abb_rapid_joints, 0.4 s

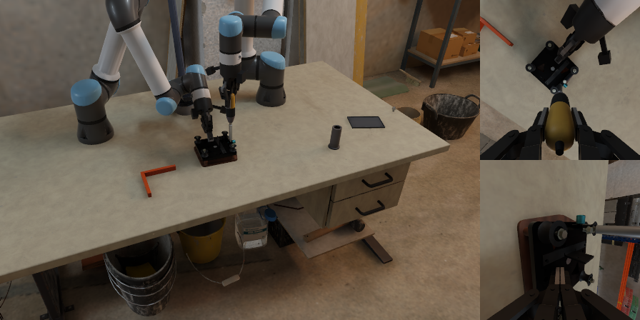R joints 58 26 132 183 130 -37, 342 -4 820, 72 -6 -69, 69 -5 72, 0. L joints 30 2 103 105 90 -109, 417 55 1006, -1 0 -100, -65 76 0, 34. Camera 1672 -469 1715, -74 33 -59, 40 91 1
T_ROB_R: MoveAbsJ [58.4,25.9,132.0,183.4,130.3,-36.7], vmax, fine, tool0;
T_ROB_R: g_MoveTo 0.0;
T_ROB_L: MoveAbsJ [30.3,1.7,103.4,105.4,89.7,-109.4], vmax, fine, tool0;
T_ROB_L: g_MoveTo 34.3;

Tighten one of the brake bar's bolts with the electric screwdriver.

T_ROB_R: MoveAbsJ [58.3,26.3,132.0,183.6,129.8,-36.8], vmax, fine, tool0;
T_ROB_L: MoveAbsJ [30.3,1.9,104.0,106.1,89.6,-109.4], vmax, fine, tool0;
T_ROB_L: g_MoveTo 24.5;
